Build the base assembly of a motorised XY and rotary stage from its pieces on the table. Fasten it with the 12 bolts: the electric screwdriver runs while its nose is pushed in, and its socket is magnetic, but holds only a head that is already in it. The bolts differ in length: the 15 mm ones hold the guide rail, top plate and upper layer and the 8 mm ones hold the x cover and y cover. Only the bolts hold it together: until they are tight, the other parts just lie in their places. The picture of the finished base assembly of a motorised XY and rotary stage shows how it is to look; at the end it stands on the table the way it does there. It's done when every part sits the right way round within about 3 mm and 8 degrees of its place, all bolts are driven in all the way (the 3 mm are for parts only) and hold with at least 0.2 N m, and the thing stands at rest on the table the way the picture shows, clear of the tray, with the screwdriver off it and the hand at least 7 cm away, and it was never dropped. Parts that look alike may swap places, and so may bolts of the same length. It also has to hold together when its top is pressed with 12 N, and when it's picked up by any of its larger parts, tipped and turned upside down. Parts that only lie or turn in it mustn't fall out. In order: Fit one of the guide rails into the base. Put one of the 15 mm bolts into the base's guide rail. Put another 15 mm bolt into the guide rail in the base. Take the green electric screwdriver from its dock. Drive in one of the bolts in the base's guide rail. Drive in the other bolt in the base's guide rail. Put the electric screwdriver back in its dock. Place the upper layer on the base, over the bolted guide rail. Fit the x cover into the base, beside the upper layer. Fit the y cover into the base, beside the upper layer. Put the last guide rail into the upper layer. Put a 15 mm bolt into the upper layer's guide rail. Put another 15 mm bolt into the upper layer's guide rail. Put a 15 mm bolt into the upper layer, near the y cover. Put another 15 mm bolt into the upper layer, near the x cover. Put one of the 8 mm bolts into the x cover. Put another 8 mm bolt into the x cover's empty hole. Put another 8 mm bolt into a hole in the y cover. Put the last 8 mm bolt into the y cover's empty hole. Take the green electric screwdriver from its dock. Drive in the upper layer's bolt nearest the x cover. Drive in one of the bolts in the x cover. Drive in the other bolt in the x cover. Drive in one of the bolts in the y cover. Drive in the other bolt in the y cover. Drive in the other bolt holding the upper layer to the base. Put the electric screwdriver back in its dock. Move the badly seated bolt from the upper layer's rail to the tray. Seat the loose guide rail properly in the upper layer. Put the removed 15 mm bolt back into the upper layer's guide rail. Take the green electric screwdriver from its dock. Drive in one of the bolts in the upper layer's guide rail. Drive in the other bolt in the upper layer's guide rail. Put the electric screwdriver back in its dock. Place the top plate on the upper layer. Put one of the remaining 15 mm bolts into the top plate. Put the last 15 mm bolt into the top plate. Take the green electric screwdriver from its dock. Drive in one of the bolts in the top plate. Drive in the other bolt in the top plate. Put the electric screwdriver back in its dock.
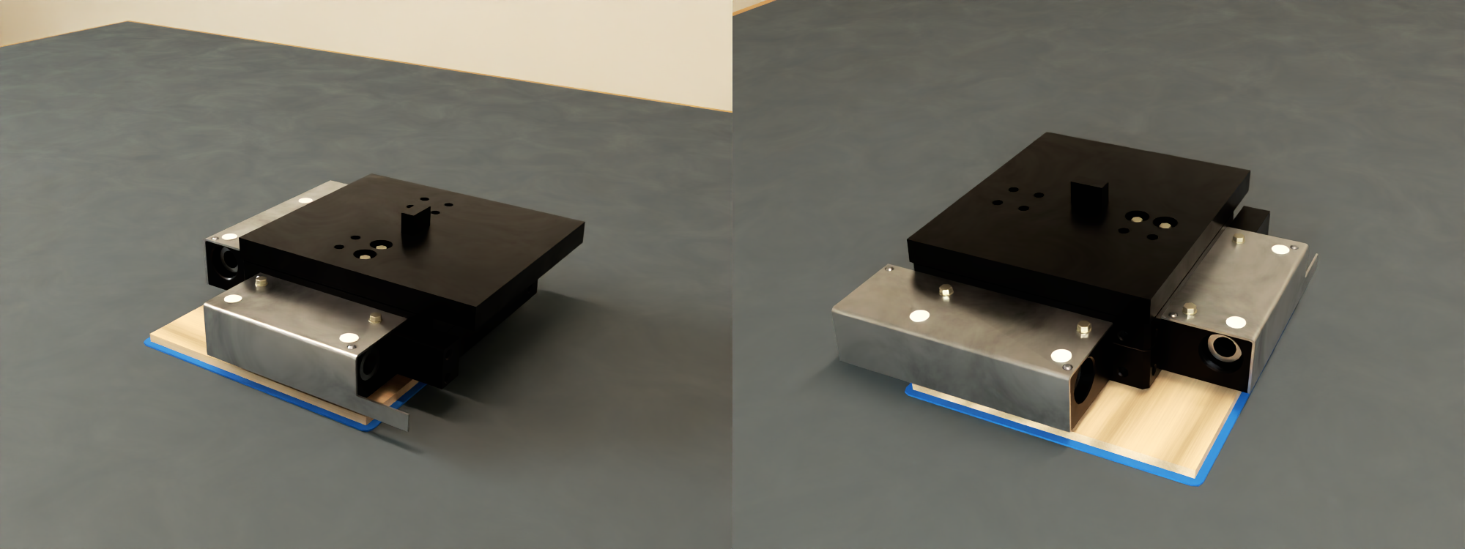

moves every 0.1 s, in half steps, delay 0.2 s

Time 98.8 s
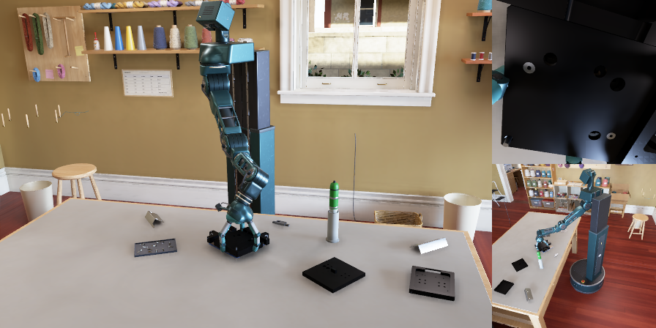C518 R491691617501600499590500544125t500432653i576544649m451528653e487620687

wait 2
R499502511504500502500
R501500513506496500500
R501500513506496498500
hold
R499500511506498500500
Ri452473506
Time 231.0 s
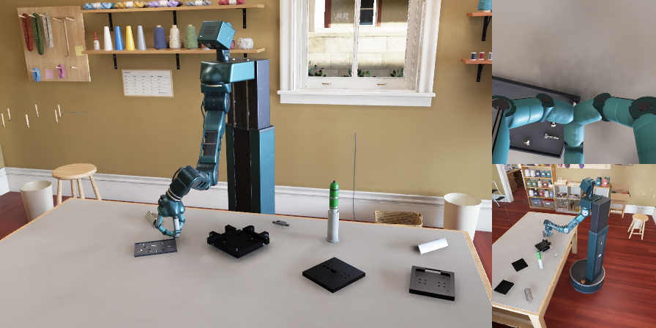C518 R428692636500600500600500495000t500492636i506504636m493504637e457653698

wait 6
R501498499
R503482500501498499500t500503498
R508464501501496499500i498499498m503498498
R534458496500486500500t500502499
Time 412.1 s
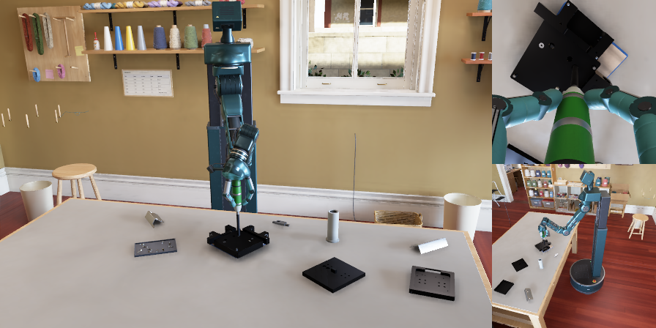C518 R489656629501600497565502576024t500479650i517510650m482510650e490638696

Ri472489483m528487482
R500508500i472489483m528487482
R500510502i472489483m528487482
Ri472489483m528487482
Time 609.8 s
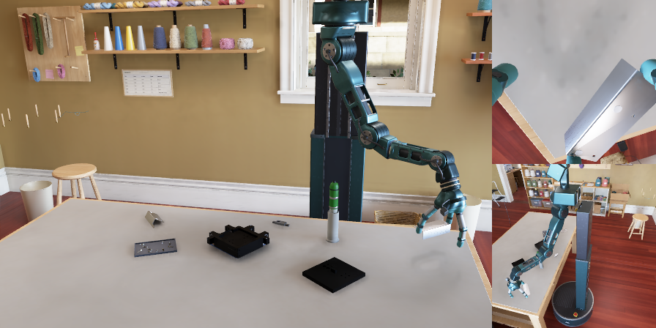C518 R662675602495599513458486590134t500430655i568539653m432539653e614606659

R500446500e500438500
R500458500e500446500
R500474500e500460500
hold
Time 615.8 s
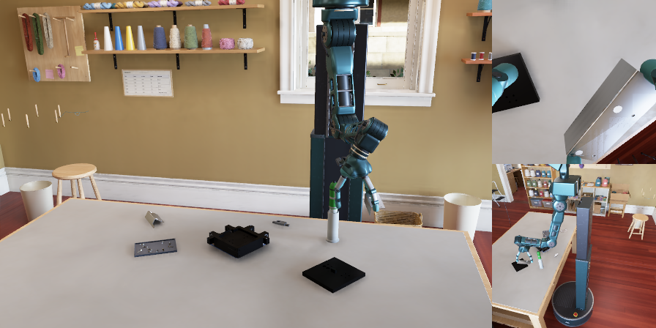C518 R589648604514599496598485488134t500430655i568539653m432539653e589599668

R426506499494538501500
R429508501494540501500
R429508503494540501500
R431508504494540499500
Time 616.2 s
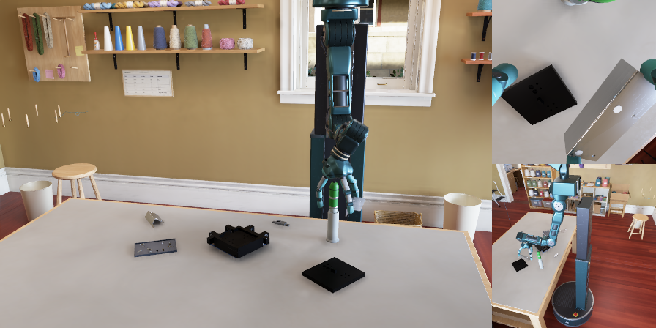C518 R573649604512599488591484462134t500430655i568539653m432539653e585600669

R434510506494538499500
R438512507496538501500
R438512507496540501500
R440512508496540499500
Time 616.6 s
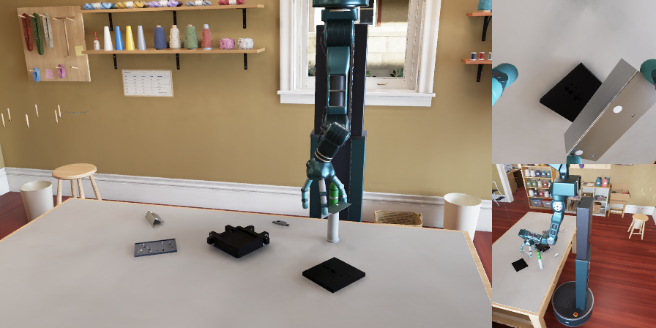C518 R559651604508598481577482439134t500430655i568539653m432539653e582599669

R444512507496538499500
R447512509496538499500
R447512511496540499500
R449514513496540499500
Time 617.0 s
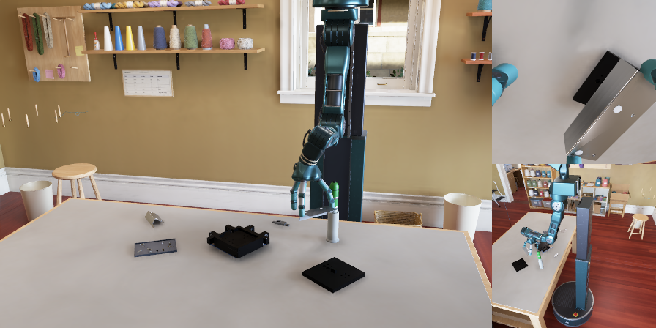C518 R547654606503597477557479421134t500430655i568539653m432539653e578599667

R453516512496540499500
R454516514498540498500
R454516516498538498500
R456516515497538496500
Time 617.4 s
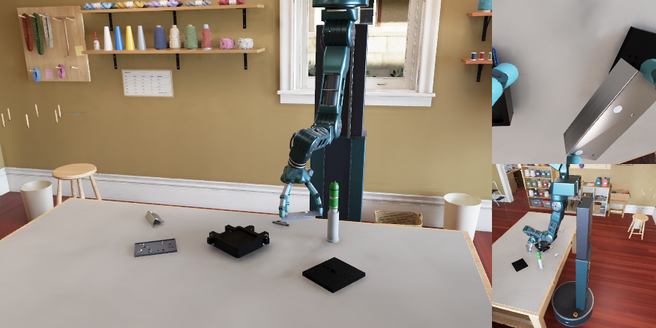C518 R537657608497596474532476408134t500430655i568539653m432539653e574598666

R461518516497540496500
R462516516499540496500
R465516518499540496500
R467514519499538496500
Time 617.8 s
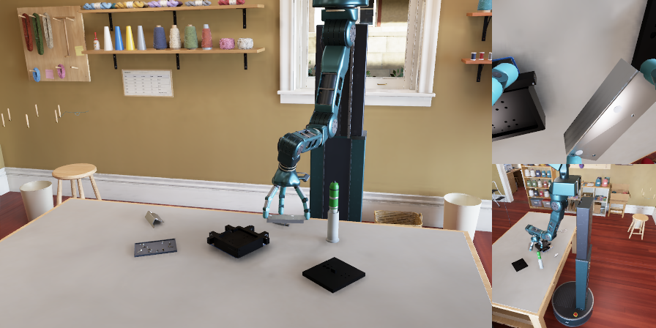C518 R528661611492596474505474403134t500430655i568539653m432539653e569597665

R470516523501538496500
R470516523501538496500
R474516524503540495500
R477516525503540493500
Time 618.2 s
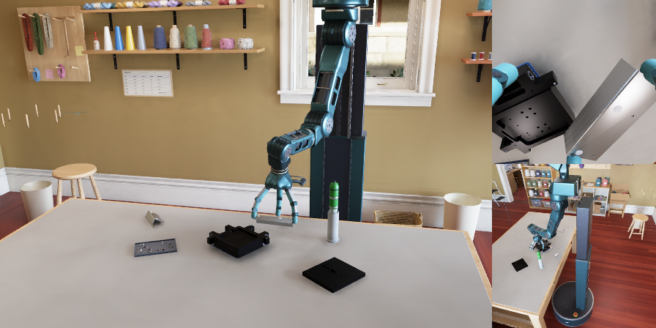C518 R521664616488597477477475406134t500430655i568539653m432539653e565595664

R479516527505538493500
R481516528505538493500
R485514528507538492500
R487514525507534492500
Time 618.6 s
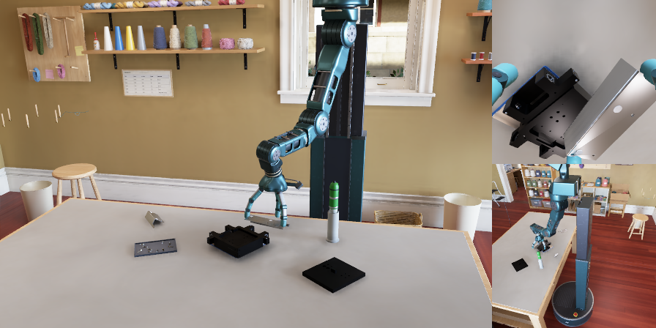C518 R516668621487598483451479415134t500430655i568539653m432539653e560593663

R488514521505530495500
R487512515502524498500
R489508508500518500500
R493502504500510500500
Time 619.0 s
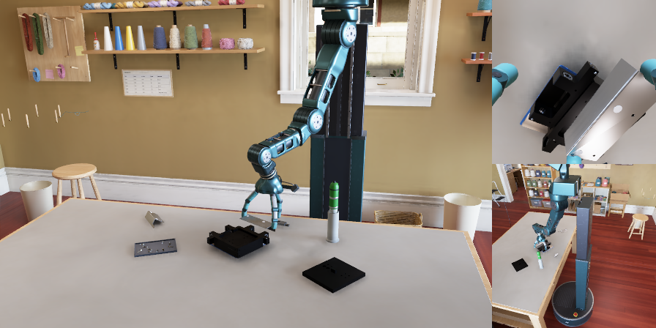C518 R514671626488599490431485429134t500430655i568539653m432539653e555591662

hold
hold
R500500500
hold
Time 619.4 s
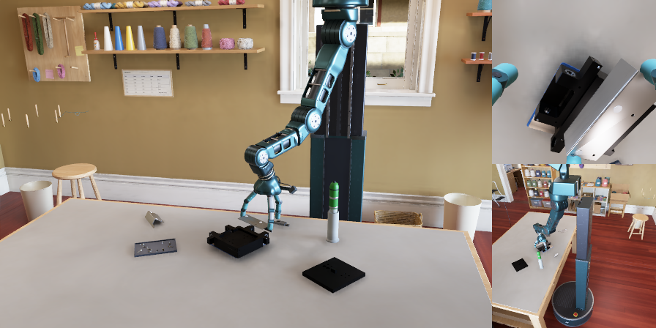C518 R512671627488599491427485433134t500430655i568539653m432539653e553590662

hold
hold
hold
hold
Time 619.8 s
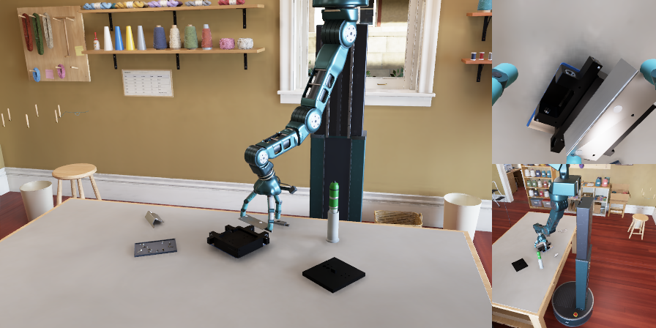C518 R512672627488599491427485433134t500430655i568539653m432539653e553590662

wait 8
R501500504
R507502515498500502500
R514506528
R519512543496500503500
R521516553495500505500
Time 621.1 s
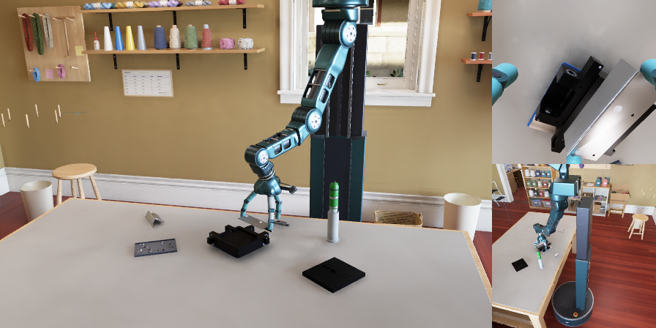C518 R513672628487599491427484433134t500430655i568539653m432539653e554591664

R518524547
R510532531
R501538514498500502500
R497540505
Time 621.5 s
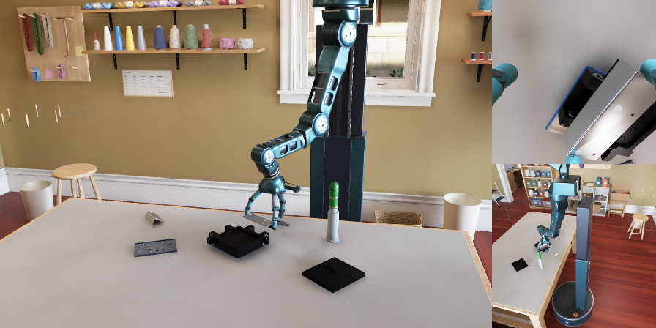C518 R517675637485598488428481433134t500430655i568539653m432539653e562597672

R496536499
R495530497
R500518498
hold
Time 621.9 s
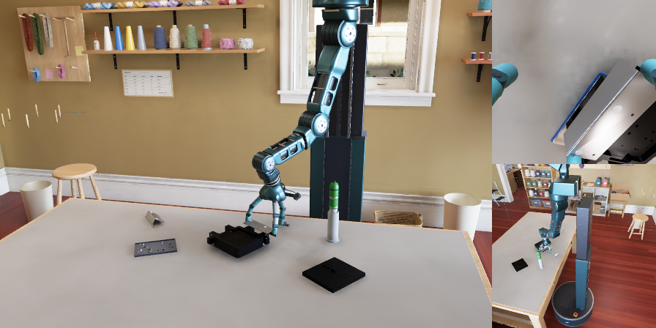C518 R516683639484598488428480434134t500430655i568539653m432539653e561596672

hold
R500498500
hold
hold
hold
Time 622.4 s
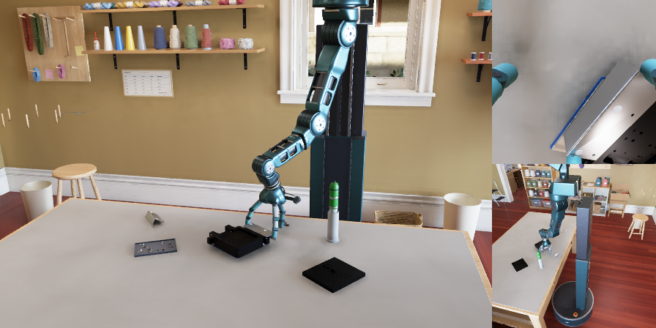C518 R516685639484598488428480434134t500430655i568539653m432539653e559596671

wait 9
R500500498
R497502496500502502500
R497502495
hold
hold
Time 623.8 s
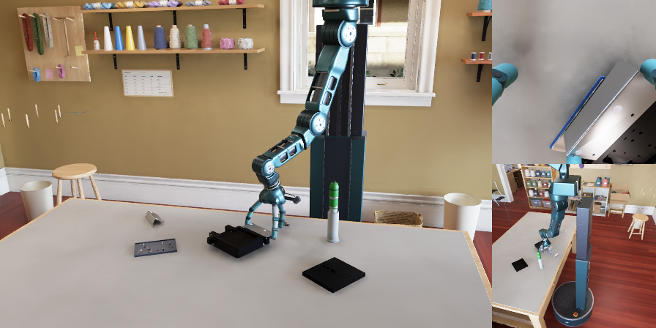C518 R516686638484598488428480434134t500430655i568539653m432539653e559596671

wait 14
R500502500
R500502500498500502500
R500504500
R500506500498500500500
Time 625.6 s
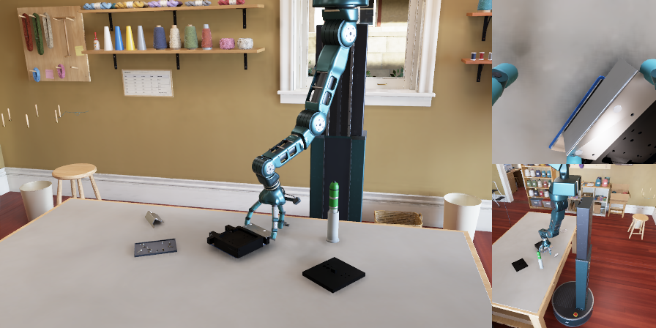C518 R516686638483598488428479434134t500430655i568539653m432539653e559595670

R500508500
R500510500
Rt500503499i487492502m513492502
hold
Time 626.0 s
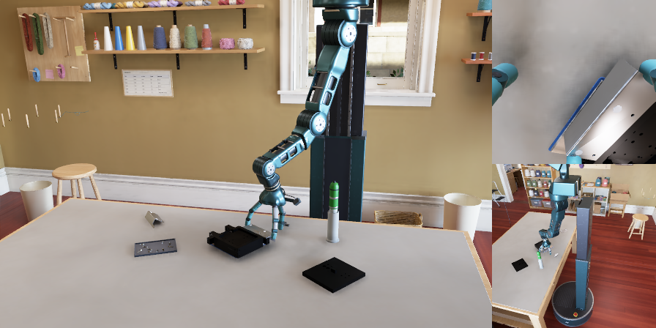C518 R516687638483598487428478434132t500430655i566538654m434538654e559596671

Rt500502500
hold
hold
hold
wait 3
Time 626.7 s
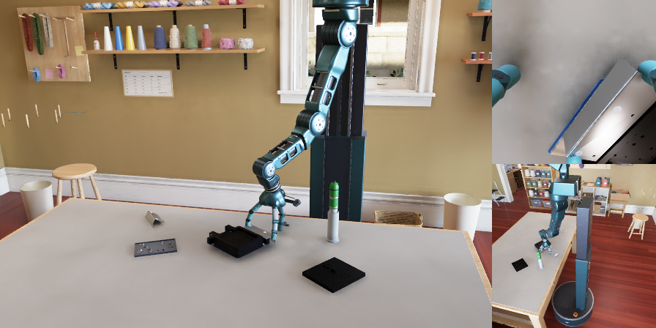C518 R516688638482598487428478434129t500433655i566538653m434538653e559595670

hold
hold
hold
hold
hold
hold
hold
hold
hold
hold
hold
hold
R498500498
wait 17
R498498500
R498494500
R498492500
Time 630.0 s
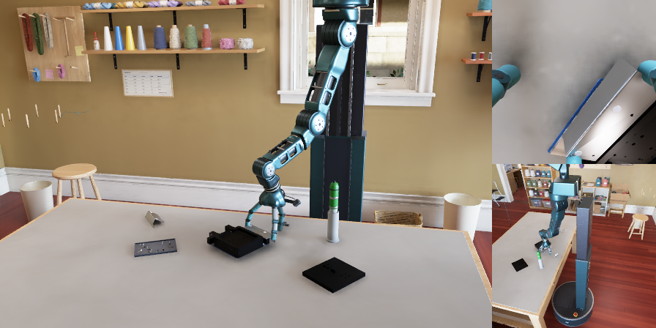C518 R516688638482598487428478434129t500433655i566538653m434538653e558595670

R500494500500500500500
Rt500503499i486492502m514492502
hold
hold
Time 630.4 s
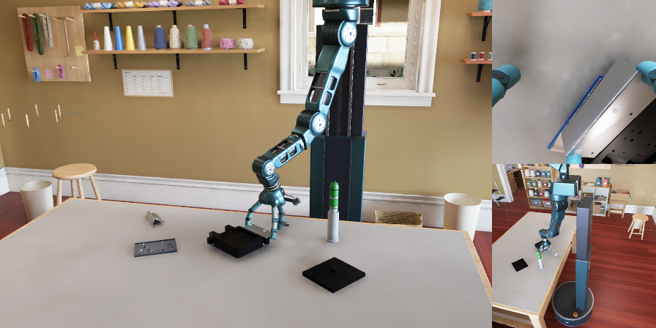C518 R515686638482597487428478434127t500433655i565537654m436537653e559596671

hold
hold
hold
hold
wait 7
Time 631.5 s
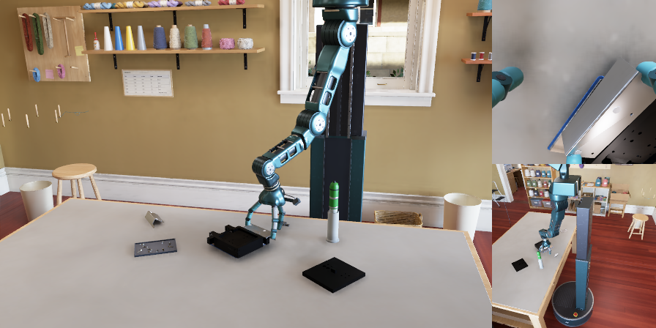C518 R515686638482598487428478434125t500436654i564537653m436537653e559595670

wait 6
R500500500497500507500
R502500500495500513500
hold
hold
hold
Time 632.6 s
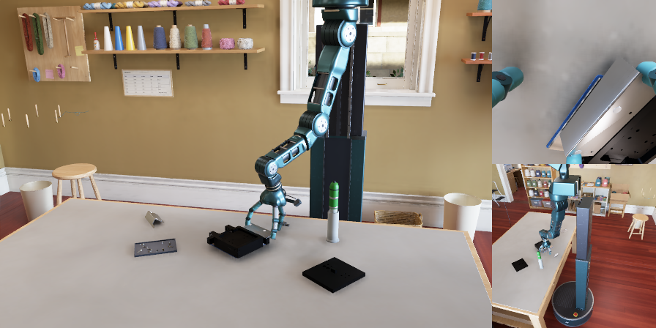C518 R515687638477596485429473435125t500436654i564537653m436537653e562597672

hold
hold
hold
hold
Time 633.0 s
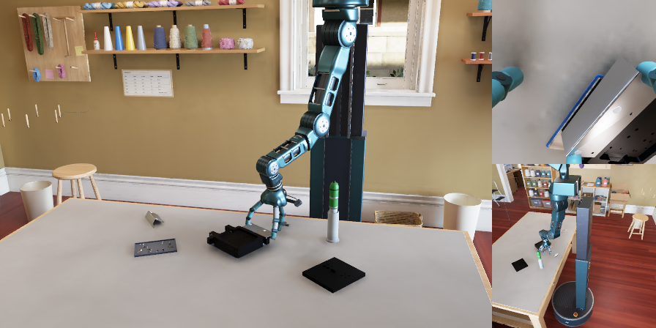C518 R515686638477596484429472435125t500436654i564537653m436537653e563597673

hold
hold
hold
hold
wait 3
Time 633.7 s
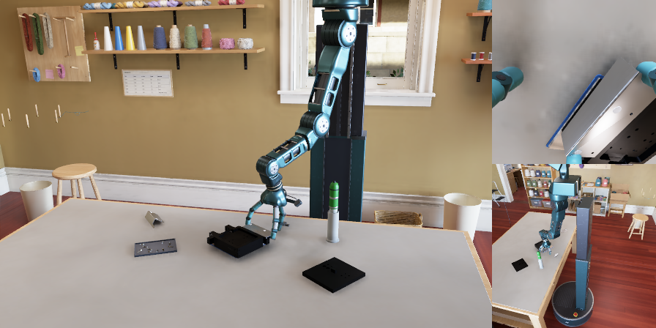C518 R515686638477596484429472435125t500436654i564537653m436537653e563597673

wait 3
R500502500498500502500
R500502500495500505500
R500504502
R500506502
R500508500
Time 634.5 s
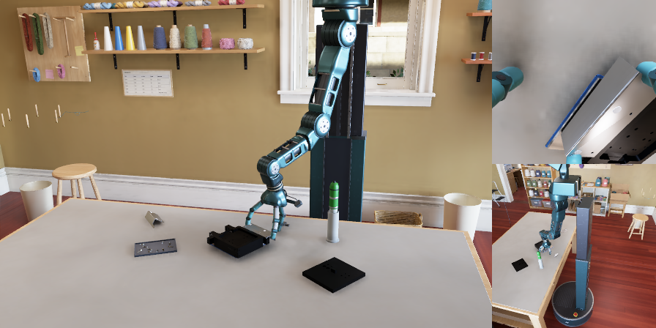C518 R515687638475595483430470435125t500436654i564537653m436537653e564598674

R500510498
hold
R500506498
R500506498498500502500
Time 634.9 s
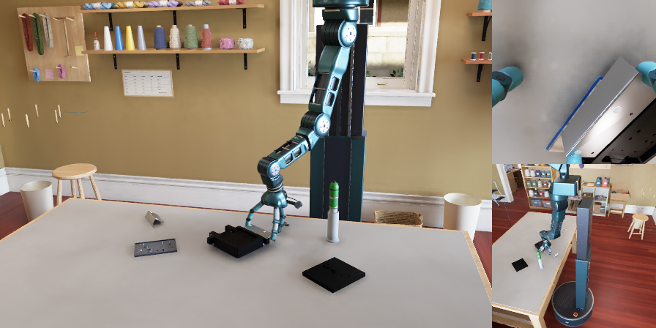C518 R515688638475595483430470435125t500436654i564537653m436537653e563598674

hold
hold
hold
hold
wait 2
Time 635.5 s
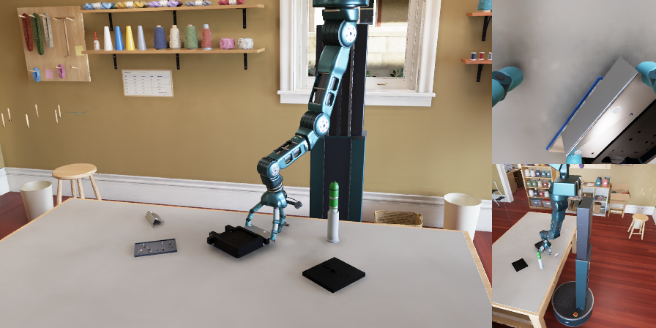C518 R515688638475595483430471435125t500436654i564537653m436537653e563597673

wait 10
R502508500
hold
R500510500
hold
hold
hold
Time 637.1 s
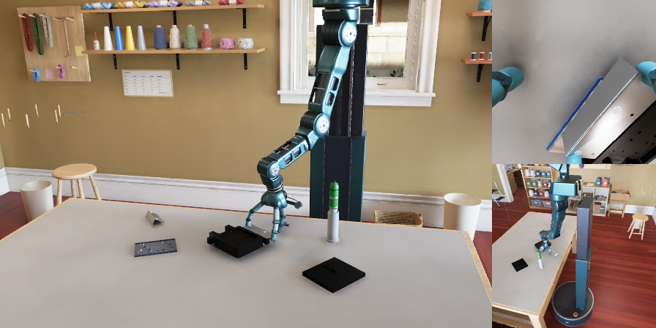C518 R515688638476596483430471435125t500436654i564537653m436537653e563597673

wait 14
R500510498498500500500
R500510498502502498500
hold
R500510500
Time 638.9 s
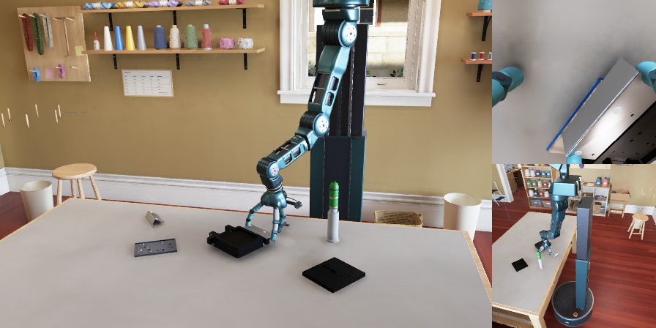C518 R515688638477596484429472435124t500436654i564537653m436537653e562597672

R502510500
hold
hold
hold
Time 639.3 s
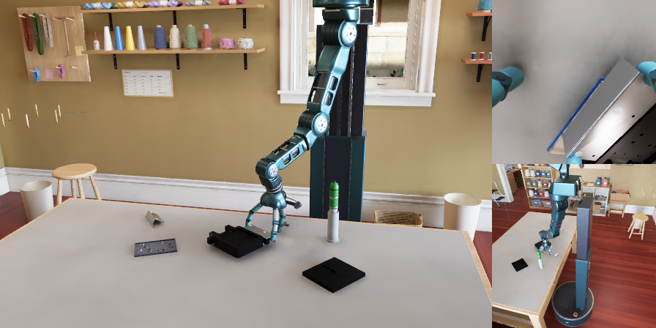C518 R515689638477596485429473435124t500437654i564537653m436537653e561596671

hold
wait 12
Rt500495500i491495502m509495502
R502508500t500486500i501500501m499500501
Rt500482499i509505499m491505499
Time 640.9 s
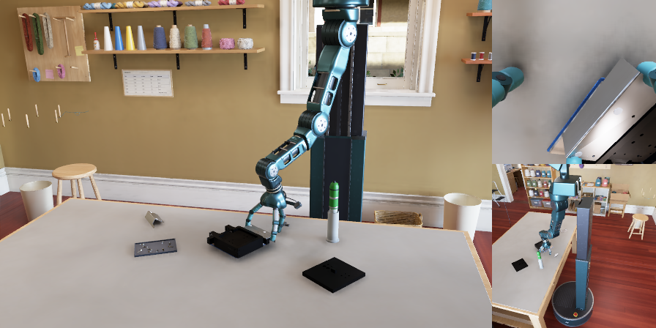C518 R515689638477596485429473435124t500437654i564537653m436537653e561596671

Rt500478497i510506498m490506498
Rt500477495i509505498m491505498
R509514506t500476494i503502499m496502499
R512514510t500476492
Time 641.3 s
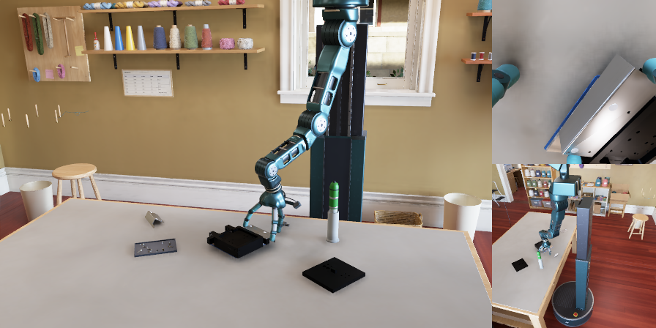C518 R514688637477596485429473435140t500431655i572541652m429541652e560596671

Rt500477491m501499500
Rt500483492
hold
Rt500495497
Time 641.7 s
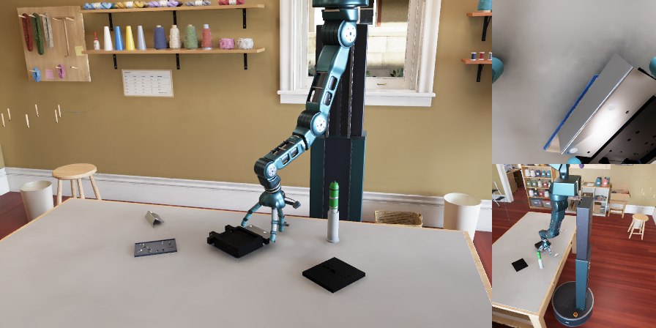C518 R514688637478596485429474435148t500414651i575543651m425543651e560596671

Rt500497499
Rt500499500
Rt500500501
Rt500501501
Rt500501501
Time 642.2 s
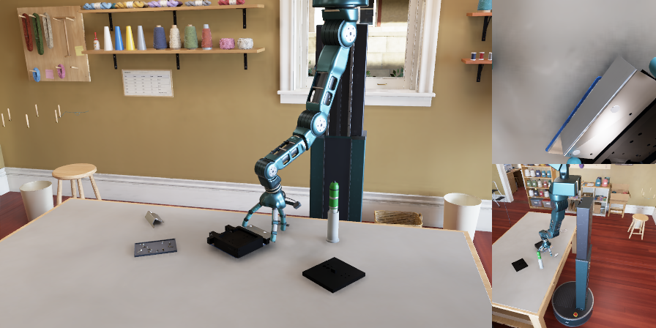C518 R515688637478596485428474435148t500410649i575543651m426543651e560596671

Rt500501501
Rt500502501
Rt500502502
Rt500503502
hold
Rt500503501
Rt500503501
hold
Rt500503501
hold
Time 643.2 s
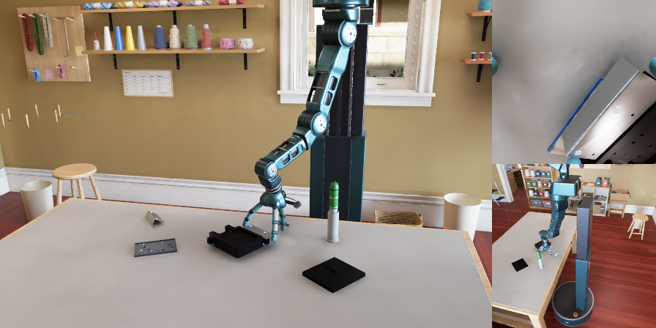C518 R515688638479597486428475435148t500413652i575543651m426543651e560596671

hold
Rt500504502
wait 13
R500506500
R500490500
R500472500t500503501
R502458500t500500499
R502454500t500498499
R502462500
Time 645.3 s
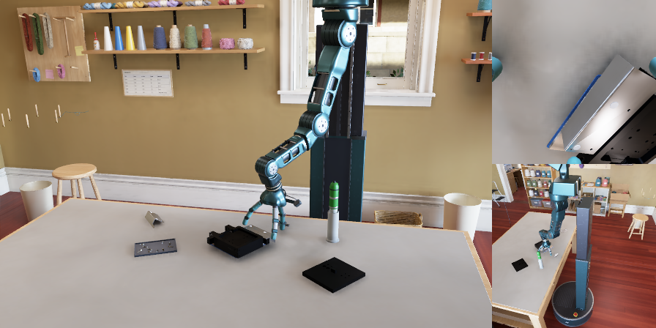C518 R515686638478596485429473435148t500417653i575543651m426543651e562597673

R500472500
R500486500t500499500
hold
hold
